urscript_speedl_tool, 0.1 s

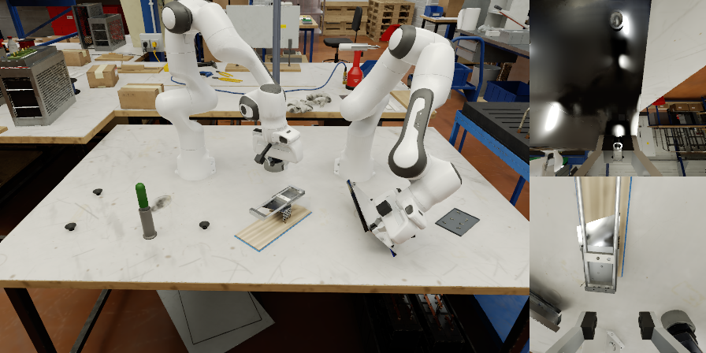R 49 612 1127, 10 99 0, -77 8 63, 44. L 346 699 876, -70 71 1, -2 0 -100, 9. Camera 805, 0 51 86, 100 0 0

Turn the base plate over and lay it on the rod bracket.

speedl(in_tool([-0.042, -0.062, 0.024, 0.53, -0.39, -0.37]), a=5) # right
rq_move(164) # right
speedl(in_tool([0.014, -0.002, -0.067, -0.01, -0.52, 0.01]), a=5) # left
rq_move(255) # left
